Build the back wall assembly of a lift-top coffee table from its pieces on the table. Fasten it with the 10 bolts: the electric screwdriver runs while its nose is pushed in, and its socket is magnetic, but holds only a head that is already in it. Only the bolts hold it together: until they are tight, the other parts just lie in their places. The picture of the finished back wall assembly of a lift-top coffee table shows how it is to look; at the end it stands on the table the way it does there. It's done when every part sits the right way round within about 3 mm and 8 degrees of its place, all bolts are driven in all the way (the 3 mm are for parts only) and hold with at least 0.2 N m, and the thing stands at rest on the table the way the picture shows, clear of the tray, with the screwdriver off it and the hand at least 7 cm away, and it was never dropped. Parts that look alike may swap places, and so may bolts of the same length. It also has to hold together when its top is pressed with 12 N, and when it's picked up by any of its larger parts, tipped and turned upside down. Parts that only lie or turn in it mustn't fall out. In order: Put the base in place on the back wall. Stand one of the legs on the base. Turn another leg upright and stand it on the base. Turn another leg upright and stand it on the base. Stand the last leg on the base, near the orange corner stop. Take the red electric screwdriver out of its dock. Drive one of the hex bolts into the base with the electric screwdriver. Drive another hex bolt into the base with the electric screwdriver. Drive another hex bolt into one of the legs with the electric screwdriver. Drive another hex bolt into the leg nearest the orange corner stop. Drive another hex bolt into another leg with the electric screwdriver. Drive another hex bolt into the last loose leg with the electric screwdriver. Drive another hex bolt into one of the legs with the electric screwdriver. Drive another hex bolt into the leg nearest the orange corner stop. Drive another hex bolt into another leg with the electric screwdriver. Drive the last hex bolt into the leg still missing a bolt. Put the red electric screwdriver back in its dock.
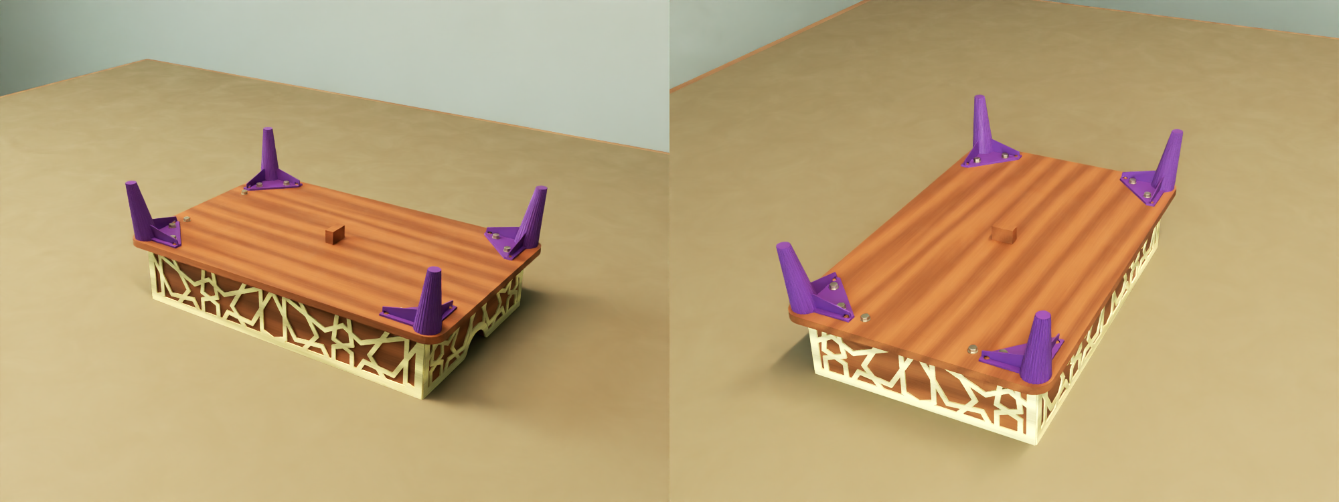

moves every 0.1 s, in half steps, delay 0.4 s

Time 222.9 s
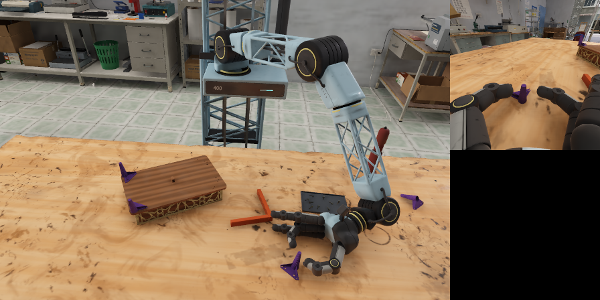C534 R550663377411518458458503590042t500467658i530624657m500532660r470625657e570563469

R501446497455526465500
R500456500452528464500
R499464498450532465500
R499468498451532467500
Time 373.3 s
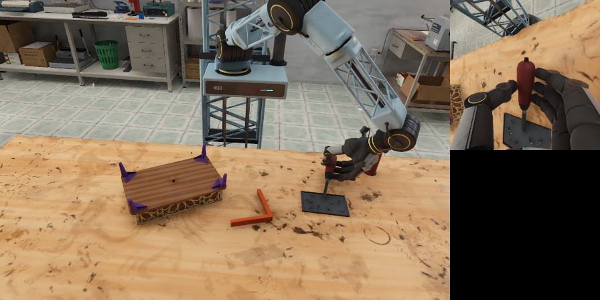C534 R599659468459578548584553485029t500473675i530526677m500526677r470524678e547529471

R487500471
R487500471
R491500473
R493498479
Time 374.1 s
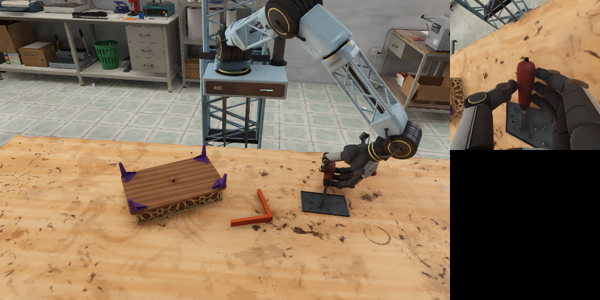C534 R595659459459578547583553485029t500473675i530526678m500526678r470524678e546531470

hold
hold
hold
hold
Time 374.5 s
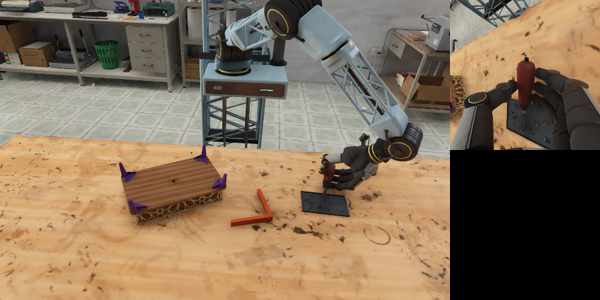C534 R594659457459578547583553485029t500473675i530526678m500526677r470524678e545532469

hold
hold
hold
hold
hold
hold
hold
hold
hold
hold
hold
hold
hold
hold
hold
Ri500488496
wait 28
R499500498
R498500496
R498498496
R497498495
R497498495
R497500495
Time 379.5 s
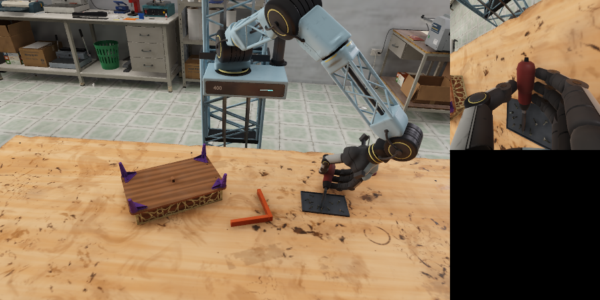C534 R594659457459578547583553485029t500473675i530526677m500526677r470524678e545532469

R498498496
R498498496
hold
hold
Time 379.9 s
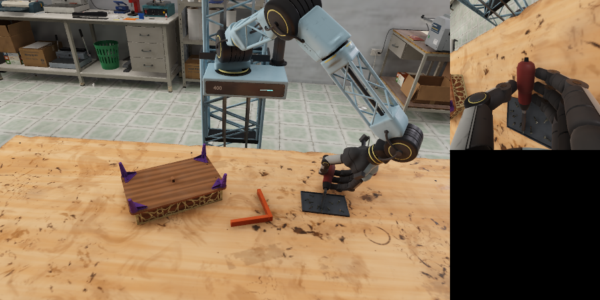C534 R593659455459578547583553485029t500473675i530526677m500526677r470524678e545532469

hold
R500498500
R501494502
R500488504
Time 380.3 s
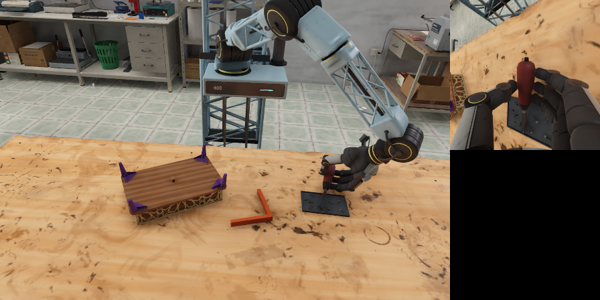C534 R593659455459578547583553485029t500473675i530526677m500526677r470524678e545532469

R501476506
R503468505
R502470504i500489497r500491497
R502480504e491490505
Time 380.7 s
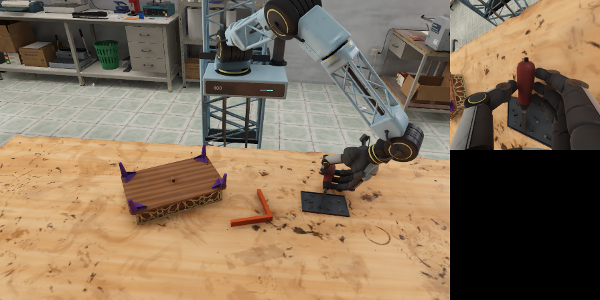C534 R593659455459578547583553485029t500473675i530526677m500526677r470524678e545532469

R501488502
R500494500
hold
hold
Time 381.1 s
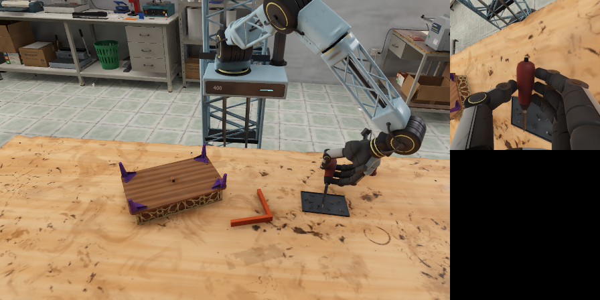C534 R594654456459578547583553485029t500473675i530525677m500526677r470524678e544528471

hold
hold
hold
hold
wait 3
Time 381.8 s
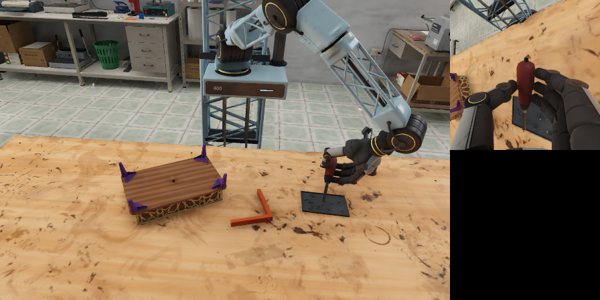C534 R594653457459578547583553485029t500473675i530526677m500526677r470524678e543528471

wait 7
Rr500490497
hold
hold
hold
hold
hold
hold
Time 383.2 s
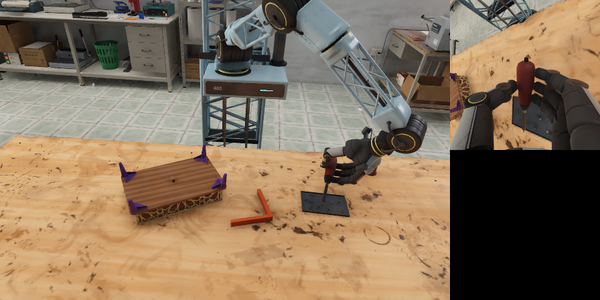C534 R594653457459578547583553485029t500473675i530526677m500526677r470524678e543528471

hold
hold
hold
hold
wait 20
